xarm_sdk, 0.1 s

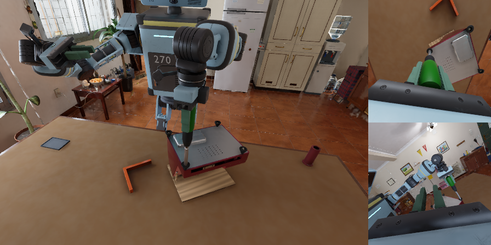R 549 -141 521, 2 99 10, 94 2 -34, 18. L 633 191 369, 1 -1 -100, -99 17 -1, 37. Base. Camera 1050 252 649, -82 -15 -55, -20 98 3
right.set_servo_cartesian([548.8, -141.3, 521.1, -73.3, -69.2, -16.6])
right.set_gripper_position(141)
left.set_servo_cartesian([633.3, 191.0, 369.0, -179.5, -0.2, -99.7])
left.set_gripper_position(290)
base.move(0.0, 0.0, 0.0)

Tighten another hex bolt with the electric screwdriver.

right.set_servo_cartesian([549.4, -141.0, 521.1, -73.3, -69.1, -16.6])
left.set_servo_cartesian([634.0, 190.5, 364.4, -179.6, -0.2, -99.7])
left.set_gripper_position(0)
